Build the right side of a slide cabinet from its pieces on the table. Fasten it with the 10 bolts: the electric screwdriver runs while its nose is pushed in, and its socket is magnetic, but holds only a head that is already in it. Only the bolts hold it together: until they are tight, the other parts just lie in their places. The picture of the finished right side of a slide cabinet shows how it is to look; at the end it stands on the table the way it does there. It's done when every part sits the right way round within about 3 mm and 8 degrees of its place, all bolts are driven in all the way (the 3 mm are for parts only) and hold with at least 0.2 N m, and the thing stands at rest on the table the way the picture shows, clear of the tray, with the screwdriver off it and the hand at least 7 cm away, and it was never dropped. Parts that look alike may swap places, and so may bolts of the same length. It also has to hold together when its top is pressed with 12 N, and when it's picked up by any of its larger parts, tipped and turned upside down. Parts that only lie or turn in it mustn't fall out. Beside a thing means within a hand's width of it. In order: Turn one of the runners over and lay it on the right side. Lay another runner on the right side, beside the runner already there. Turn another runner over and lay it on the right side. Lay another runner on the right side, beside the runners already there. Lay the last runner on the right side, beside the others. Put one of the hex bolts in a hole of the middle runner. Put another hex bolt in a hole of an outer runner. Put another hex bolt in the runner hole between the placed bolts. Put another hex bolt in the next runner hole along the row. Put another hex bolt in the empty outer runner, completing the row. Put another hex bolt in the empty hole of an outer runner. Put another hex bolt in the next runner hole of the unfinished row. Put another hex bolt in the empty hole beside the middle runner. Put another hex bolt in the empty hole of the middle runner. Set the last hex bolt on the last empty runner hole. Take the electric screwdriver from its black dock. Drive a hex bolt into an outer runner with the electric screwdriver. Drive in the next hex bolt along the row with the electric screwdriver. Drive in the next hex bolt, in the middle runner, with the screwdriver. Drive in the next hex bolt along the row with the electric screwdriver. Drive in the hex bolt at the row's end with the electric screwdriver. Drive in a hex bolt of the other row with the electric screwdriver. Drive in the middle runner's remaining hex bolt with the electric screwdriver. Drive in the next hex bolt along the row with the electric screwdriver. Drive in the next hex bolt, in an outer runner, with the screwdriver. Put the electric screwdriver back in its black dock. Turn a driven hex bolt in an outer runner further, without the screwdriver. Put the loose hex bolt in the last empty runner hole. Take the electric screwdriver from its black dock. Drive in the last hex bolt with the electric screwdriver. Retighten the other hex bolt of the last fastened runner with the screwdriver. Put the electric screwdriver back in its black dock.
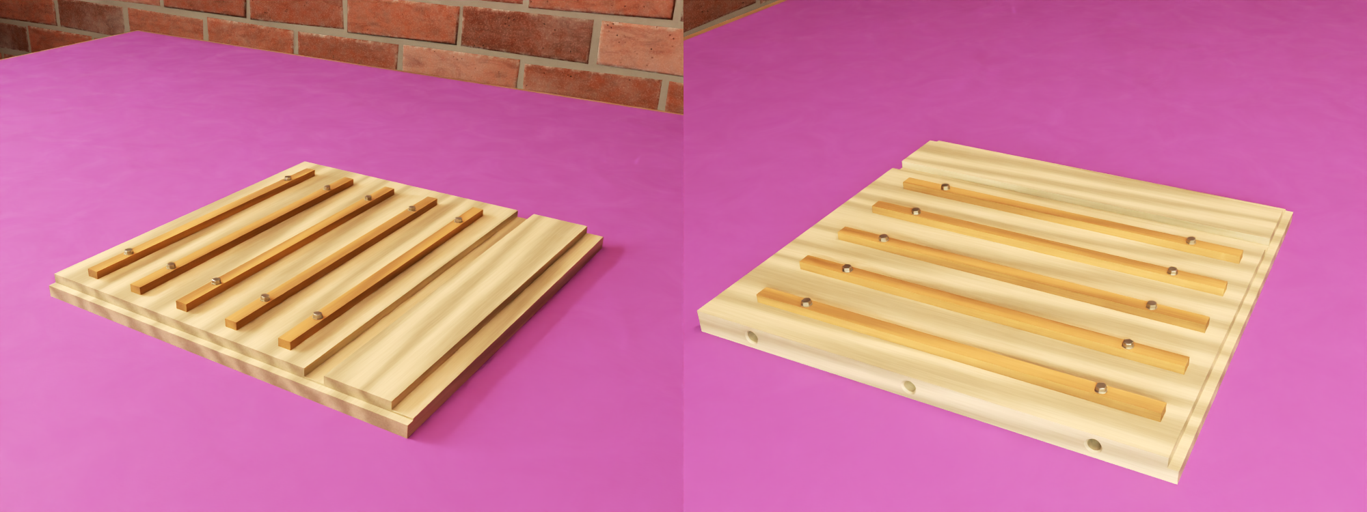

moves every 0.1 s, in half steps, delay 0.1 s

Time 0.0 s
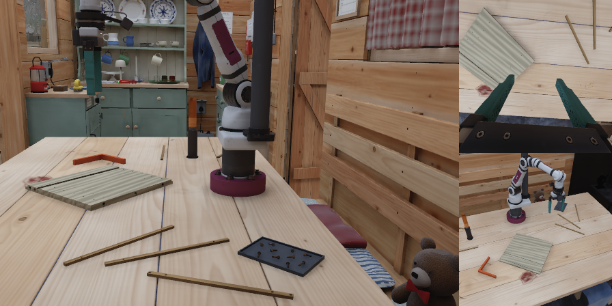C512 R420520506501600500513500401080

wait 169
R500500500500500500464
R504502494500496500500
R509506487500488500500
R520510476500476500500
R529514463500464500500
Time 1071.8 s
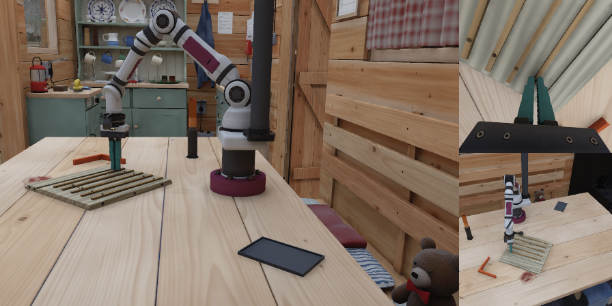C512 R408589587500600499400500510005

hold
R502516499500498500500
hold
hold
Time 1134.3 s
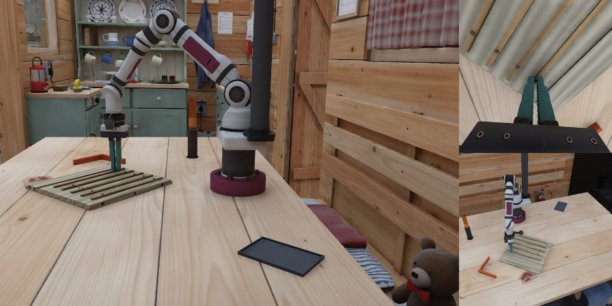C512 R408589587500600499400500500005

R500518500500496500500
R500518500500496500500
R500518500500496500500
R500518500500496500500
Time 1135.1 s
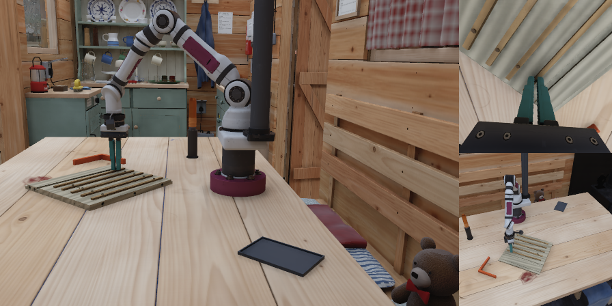C512 R408589587500600499400500496005

R500518500500496500500
R500518500500496500500
hold
hold
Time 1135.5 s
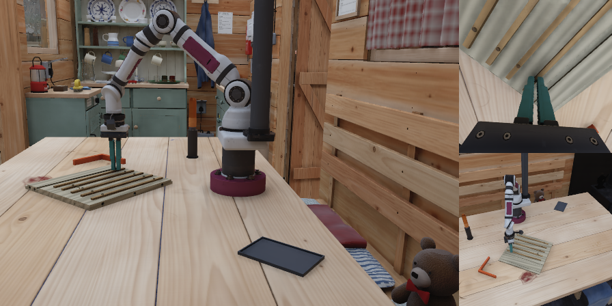C512 R408589587500600499400500494005

hold
hold
hold
hold
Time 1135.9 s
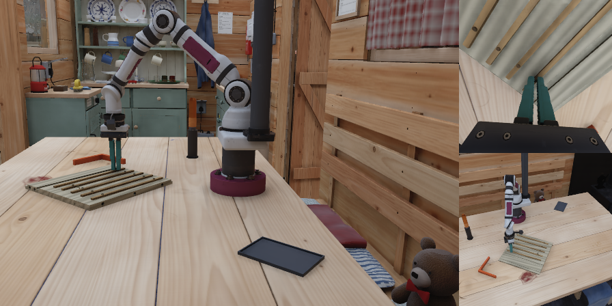C512 R408589587500600499400500494005

hold
hold
hold
hold
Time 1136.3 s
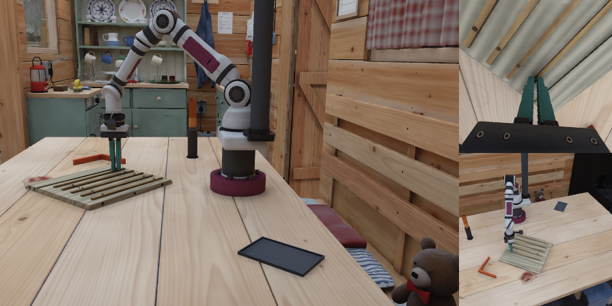C512 R408589587500600499400500494005

hold
hold
R500514500
R500510500
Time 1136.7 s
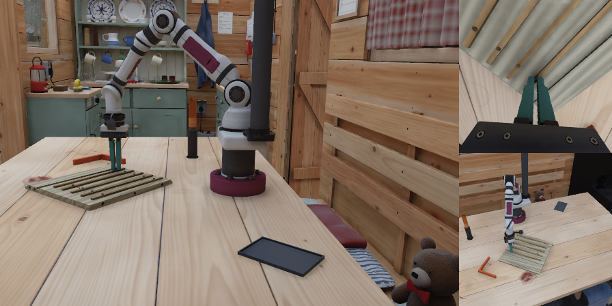C512 R408589587500600499400500494005

R500506500
R500502500
R500500500
R500500500500498500515
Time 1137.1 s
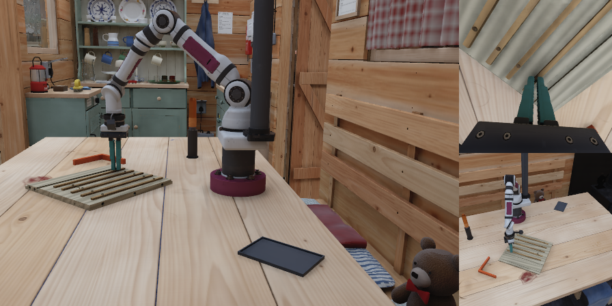C512 R408589587500600499400500494005

R500500500500498500506
hold
hold
hold
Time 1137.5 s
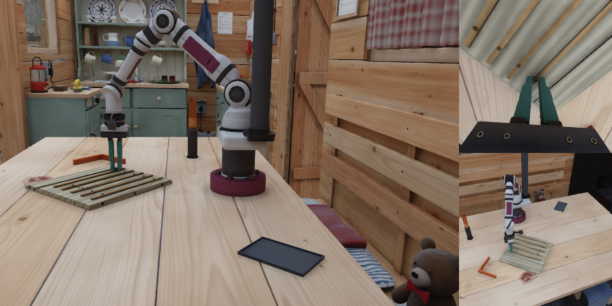C512 R409589587500600499400500493011

hold
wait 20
R500498500500518500503
R500498500500548500500
R500498500500570500500
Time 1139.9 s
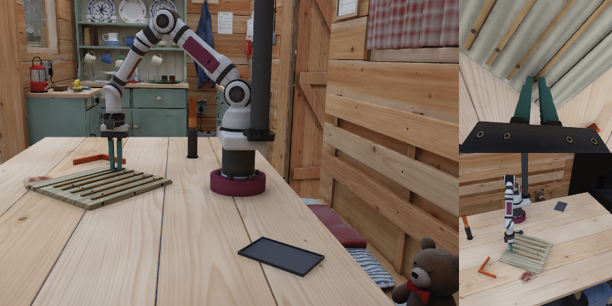C512 R408589587500600499400500502012

R500498500500576500496
R500498500500560500500
R500500500500532500500
hold
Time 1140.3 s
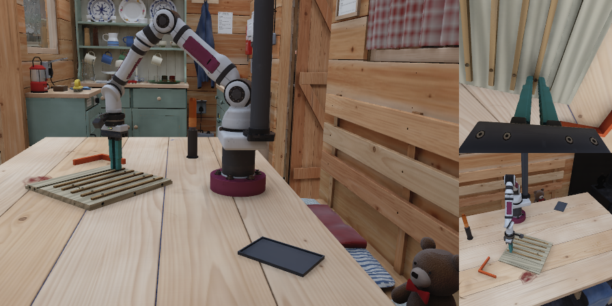C512 R408588587500600499411500546010

hold
hold
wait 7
R500500500500500500490
hold
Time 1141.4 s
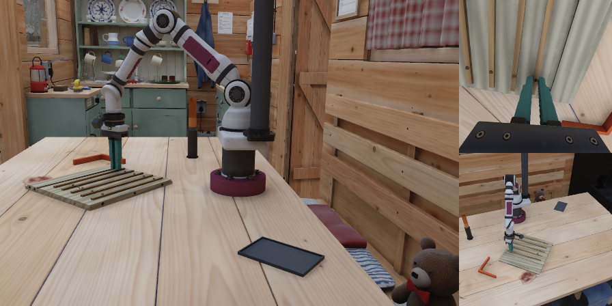C512 R408589587500600499412500548010

hold
hold
hold
hold
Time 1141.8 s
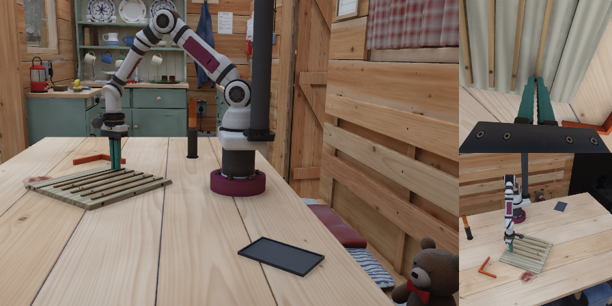C512 R408589587500600499412500548005

hold
hold
hold
hold
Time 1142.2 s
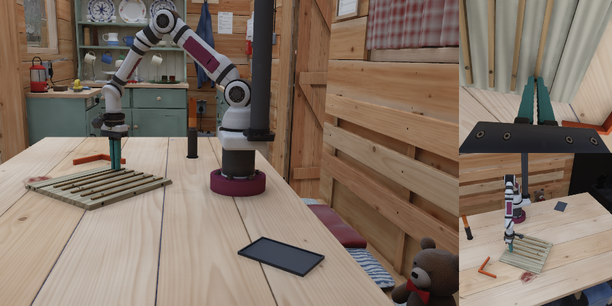C512 R408589587500600499412500548005

R500502500500498500500
R500504500
R500508500500496500500
R500510500500496500500
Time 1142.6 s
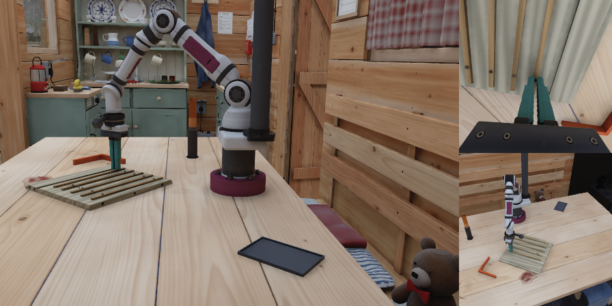C512 R408589587500600499412500547005

R500512500500496500500
R500514500500496500500
R500516500500496500500
R500518500500494500500
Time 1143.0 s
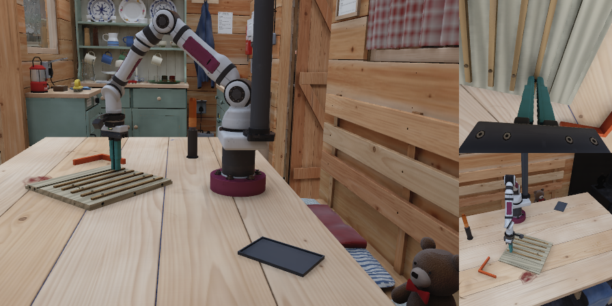C512 R408589587500600499410500544005

hold
R500518500500496500500
hold
hold
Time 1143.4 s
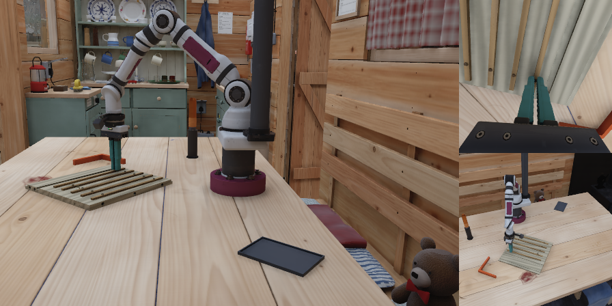C512 R408589587500600499409500542005

R500520500500496500500
hold
hold
R500518500500498500500
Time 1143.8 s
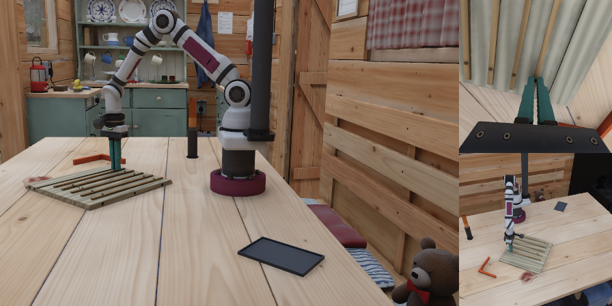C512 R408589587500600499409500541005

hold
R500520500500496500500
hold
hold
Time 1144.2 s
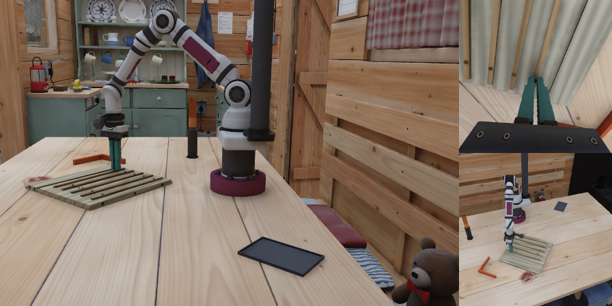C512 R408589587500600499408500540005

R500518500500496500500
hold
hold
hold
